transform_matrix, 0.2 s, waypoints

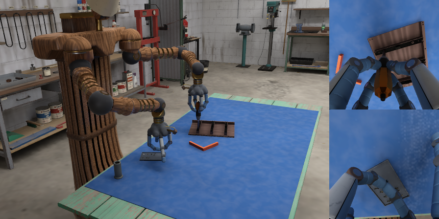R 499 -100 54, 0 1 -100, -77 -64 0, 0, tips 0 -7 161, 129 0 170, 0 7 161, -129 0 170. L 541 345 172, 3 -1 -100, -71 71 -2, 24, tips 0 21 179, 22 0 178, 1 -24 179, -21 -1 178. Base. Camera 1338 -1448 866, -48 81 -33, 87 50 -3
right matrix: 0.638 -0.770 0.001 0.499 -0.770 -0.638 0.005 -0.100 -0.003 -0.004 -1.000 0.054; gripper: 0.000; thumb: 0.000 -0.007 0.161; index: 0.129 0.000 0.170; middle: 0.000 0.007 0.161; ring: -0.129 0.000 0.170
left matrix: -0.708 -0.706 0.026 0.541 -0.706 0.708 -0.008 0.345 -0.013 -0.024 -1.000 0.172; gripper: 0.024; thumb: 0.000 0.021 0.179; index: 0.022 0.000 0.178; middle: 0.001 -0.024 0.179; ring: -0.021 -0.001 0.178
base: 0.000 0.000 0.000

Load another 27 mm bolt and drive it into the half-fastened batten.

right thumb: 0.000 -0.006 0.160; middle: 0.000 0.005 0.159
left matrix: -0.708 -0.706 0.025 0.541 -0.706 0.708 -0.007 0.346 -0.013 -0.023 -1.000 0.169; gripper: 0.010; thumb: 0.002 -0.005 0.164; index: -0.009 0.001 0.159; middle: 0.000 0.014 0.153; ring: 0.010 -0.001 0.158
